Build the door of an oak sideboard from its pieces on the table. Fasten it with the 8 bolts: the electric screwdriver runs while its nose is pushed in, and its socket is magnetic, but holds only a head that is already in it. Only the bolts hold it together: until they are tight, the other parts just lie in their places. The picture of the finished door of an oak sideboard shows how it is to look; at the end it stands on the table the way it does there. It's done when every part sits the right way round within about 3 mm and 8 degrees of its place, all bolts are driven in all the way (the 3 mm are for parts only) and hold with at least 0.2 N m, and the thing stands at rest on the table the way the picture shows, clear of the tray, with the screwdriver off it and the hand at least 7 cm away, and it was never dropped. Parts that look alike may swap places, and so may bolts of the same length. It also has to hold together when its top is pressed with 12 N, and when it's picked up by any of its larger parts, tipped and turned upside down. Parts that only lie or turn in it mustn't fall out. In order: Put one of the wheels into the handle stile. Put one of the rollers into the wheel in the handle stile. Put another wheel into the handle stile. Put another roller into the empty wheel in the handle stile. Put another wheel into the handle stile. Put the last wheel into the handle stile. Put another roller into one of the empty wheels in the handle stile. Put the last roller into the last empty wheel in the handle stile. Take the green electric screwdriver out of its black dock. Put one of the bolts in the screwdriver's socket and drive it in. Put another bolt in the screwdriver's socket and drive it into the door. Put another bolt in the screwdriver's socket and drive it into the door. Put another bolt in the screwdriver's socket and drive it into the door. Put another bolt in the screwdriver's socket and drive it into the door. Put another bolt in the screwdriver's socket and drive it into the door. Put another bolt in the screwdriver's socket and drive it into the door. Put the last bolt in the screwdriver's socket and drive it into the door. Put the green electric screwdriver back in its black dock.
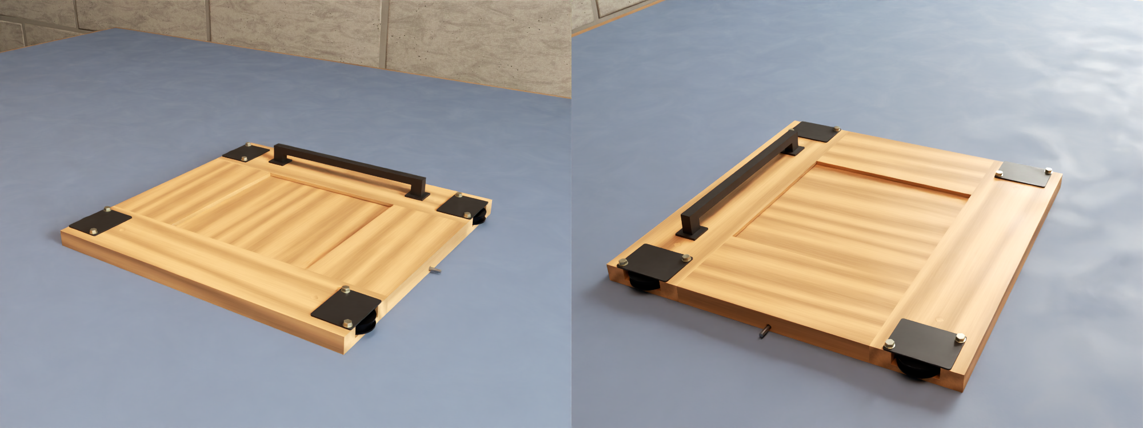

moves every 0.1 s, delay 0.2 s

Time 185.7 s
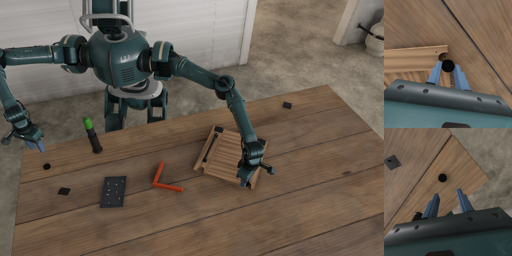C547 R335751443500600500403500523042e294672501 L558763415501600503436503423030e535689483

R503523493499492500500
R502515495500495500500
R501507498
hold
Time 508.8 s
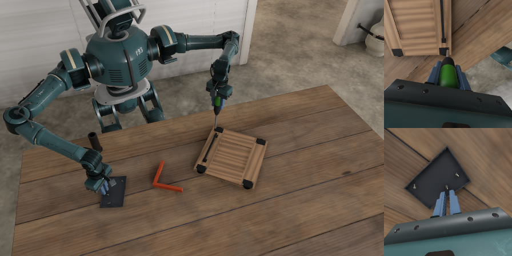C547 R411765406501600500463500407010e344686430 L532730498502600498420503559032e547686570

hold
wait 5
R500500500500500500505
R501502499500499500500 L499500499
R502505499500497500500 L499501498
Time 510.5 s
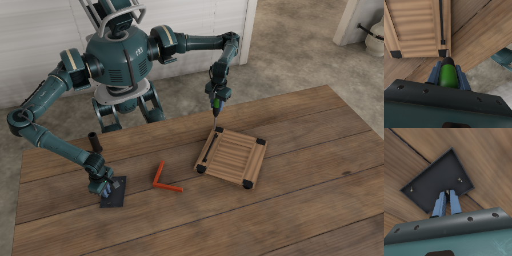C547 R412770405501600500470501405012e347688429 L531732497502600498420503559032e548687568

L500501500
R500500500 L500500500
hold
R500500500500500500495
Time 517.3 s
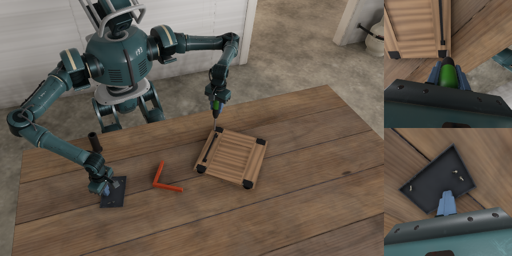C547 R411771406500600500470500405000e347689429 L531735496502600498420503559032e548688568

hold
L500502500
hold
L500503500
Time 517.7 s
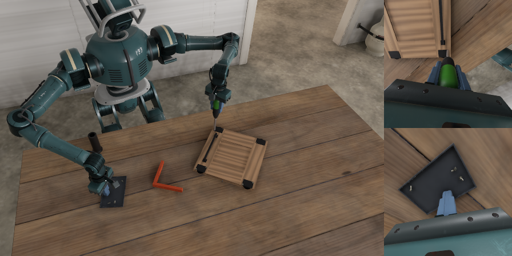C547 R411771406500600500470500405000e346689429 L531734496502600498420503559032e548688568

L500507500
L500511501
L500510501
L501510500
hold
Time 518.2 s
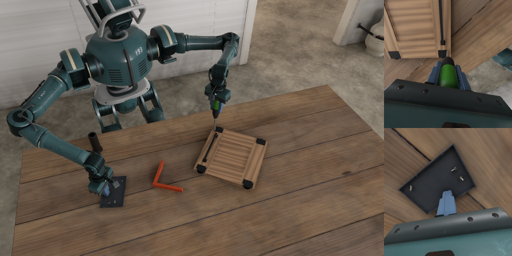C547 R411771406500600500470500405000e347689429 L531735496503600498420504559032e548688568

L500510500
hold
L500511500
hold
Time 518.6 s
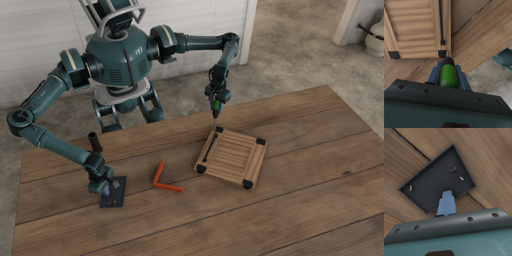C547 R411771406500600500470500405000e347689429 L531735496503600498420503559032e548688568

L500511500
hold
hold
hold
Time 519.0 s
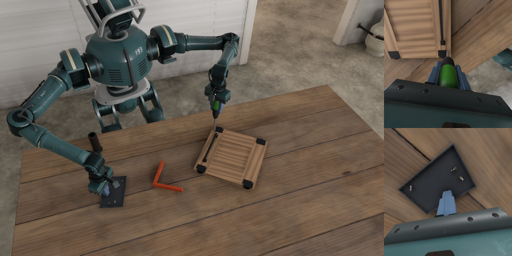C547 R411771406500600500470500405000e347689429 L531735496503600498420503559032e548688568

hold
hold
hold
hold
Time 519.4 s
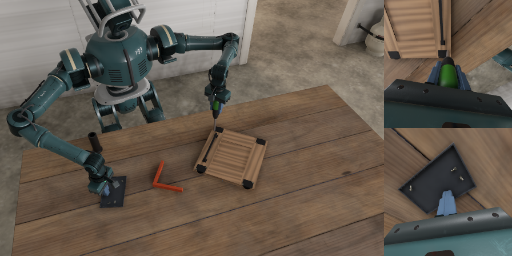C547 R411771406500600500470500405000e347689429 L531735496503600498420503559032e548688568

L500511500
hold
hold
hold
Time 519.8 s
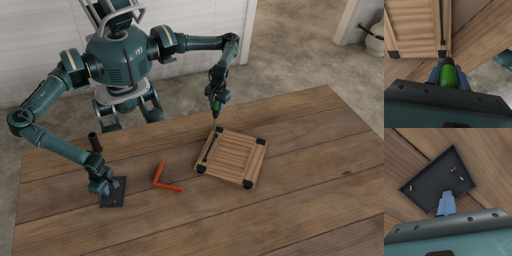C547 R411771406500600500470500405000e347689429 L531735496503600498419503559032e548688568

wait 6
R501500500500500500514
R501500500500500500510
hold
hold
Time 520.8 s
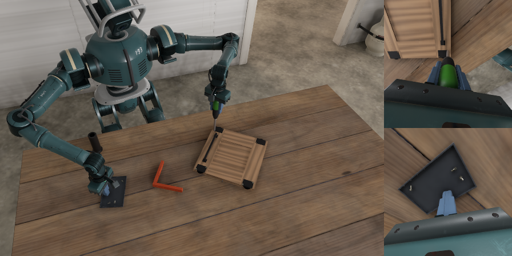C547 R411771406500600500470500405000e346689429 L531735496503600498420503559032e548688568

hold
R501499499
R501496499
R500491500
R500488500
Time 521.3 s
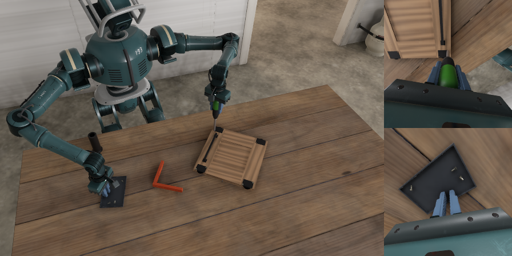C547 R411770406500600500470500405010e346688429 L531735496503600498420503559032e548688568

R500490500
R501494500
hold
hold
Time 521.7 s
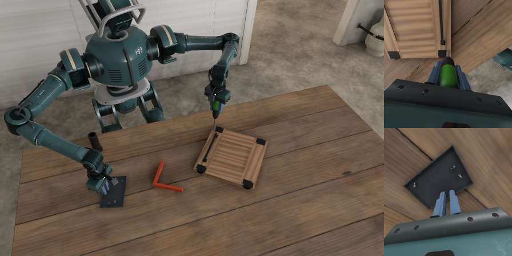C547 R411766407500600500470500405010e345687430 L531735496503600498420503559032e548688568

hold
R501500500
hold
hold
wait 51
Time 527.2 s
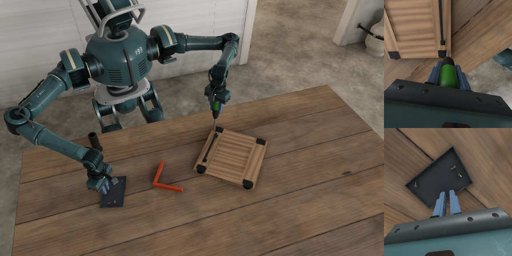C547 R411765407500600500470500405010e345687430 L531735496503600498420503559032e548688568

hold
hold
hold
hold
hold
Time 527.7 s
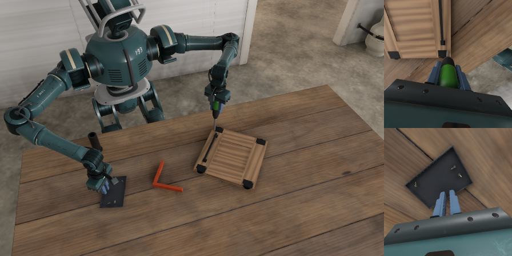C547 R411765407500600500470500405010e345687430 L531735496503600498420503559032e548688568

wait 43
L500508500
L500504500500499501500
L500501500500498500500
L500500501499497500500
L501500501
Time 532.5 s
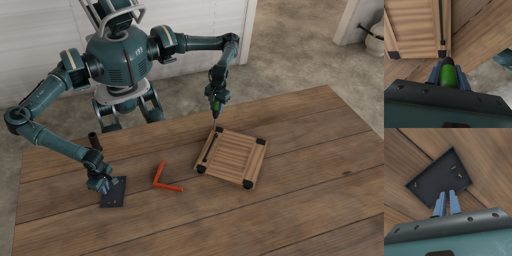C547 R411765407500600500470500405010e345687430 L531735496503600498419503559032e548688568

L501500500500499500500
L500499500
L500497500
L501494500500500500500
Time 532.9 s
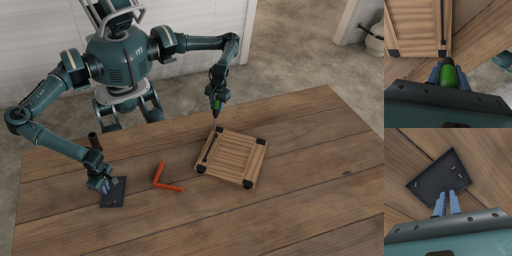C547 R411765407500600500470500405010e345687430 L531734496502600498418503557032e548688568

L501491500500501500500
L501492501500502500500
L501495502500503500500
L502497503
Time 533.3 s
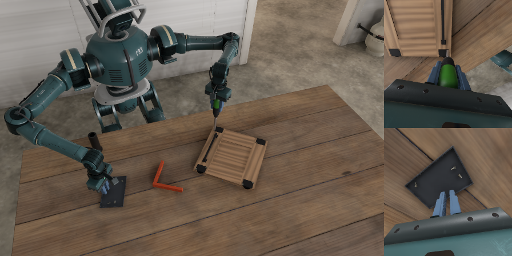C547 R412765406500600500470500405010e345687430 L531732497502600498418503557032e548687568

L501498502500501500500
hold
hold
hold
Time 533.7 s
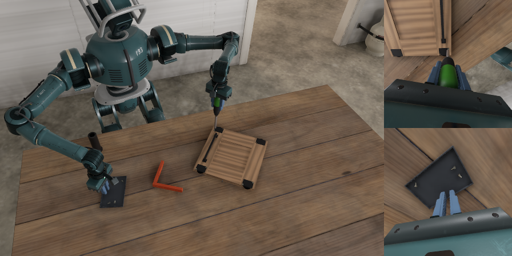C547 R412765406500600500470500405010e345687430 L532731497502600498420503559032e548687569

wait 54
R500500499500502500500
R501499499500505500500
R502499499500508500500
R503498498500512500500
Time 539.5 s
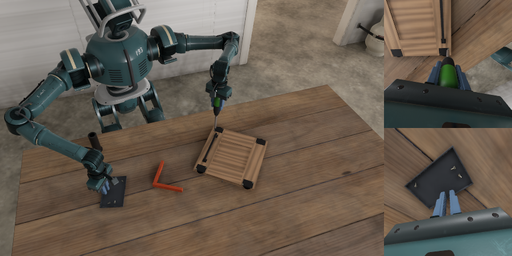C547 R412765406500600500468500405010e345687430 L532731497502600498420503559032e548687569

R505498497500515500500
R506498496500517500500
R506498495500518500500
R506499495500518500500
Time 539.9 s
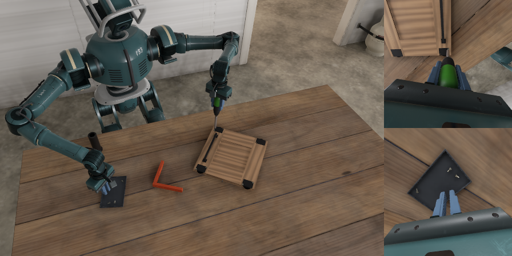C547 R413765405500600500453500412010e347687429 L532731497502600498420503559032e548687569

R506500495500518500500
R506500495500518500500
R506500495500518500500
R506500495500518500500
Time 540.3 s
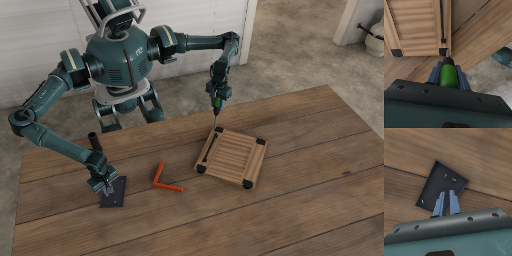C547 R416764403500600500430500428010e350687428 L532731497502600498420503559032e548687569

R506500495499518500500e507497498
R506500495499518499500
R506500495500518499500
R505501496500517500500
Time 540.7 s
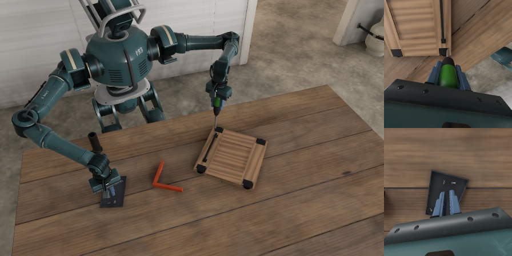C547 R419764400500600500413500451010e353687427 L532731497502600498420503559032e548687569

R504502497500515500500
R504502497500513500500
R504501498500510500500
R502500498500506500500
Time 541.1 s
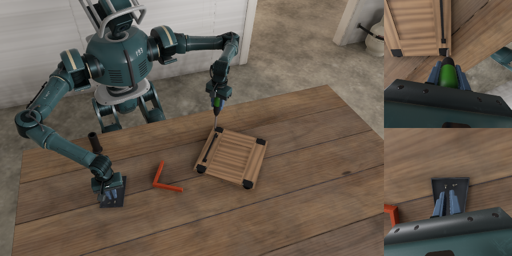C547 R422765398500600500403500475010e355688427 L532731497502600498420503559032e548687569

R500500499
hold
R500500500500500500500
hold
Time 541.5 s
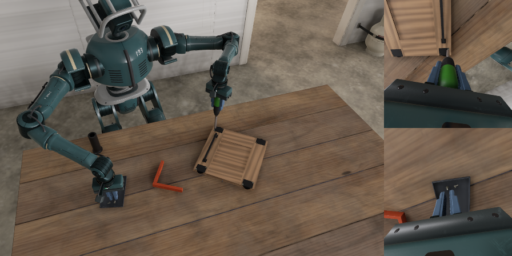C547 R423765397500600500401500485010e357688427 L532731497502600498420503559032e548687569

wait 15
R500501500500501500500
R500503500500503500500
R501506501500505500500
R501509501500507500500
R500511501500508500500
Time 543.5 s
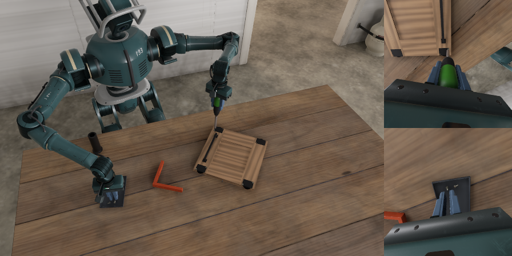C547 R423765397500600500401500487010e357688427 L532731497502600498420503559032e548687569

R500509501500505500500
R500506501500503500500
R500504500
R500504500
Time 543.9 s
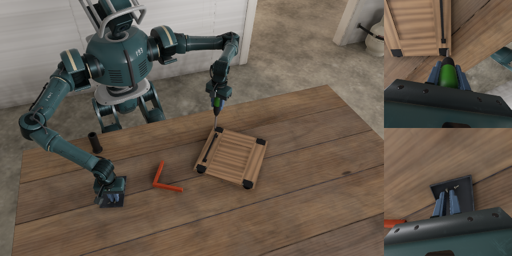C547 R423770397500600500400500496010e358690426 L532731497502600498420503559032e548687569

hold
hold
hold
R499502500500500500490
